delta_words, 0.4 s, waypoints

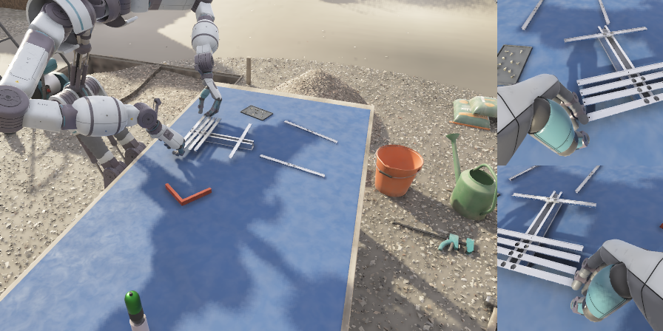R -319 927 1388, -18 83 54, 88 37 -28, 12, tips 21 42 153, 34 74 154, 9 74 154. L -212 926 1718, -46 83 -33, -88 -37 29, 12, tips 21 -42 153, 34 -74 154, 9 -74 154. Base. Camera 968, 1 59 81, 100 -2 0

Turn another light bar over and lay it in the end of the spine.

R away 1 tipaway 0 open 1t500500500i500501500m500500500 L right 0 tipaway 0 open 1t500500500i499500501m500500501 B501499500
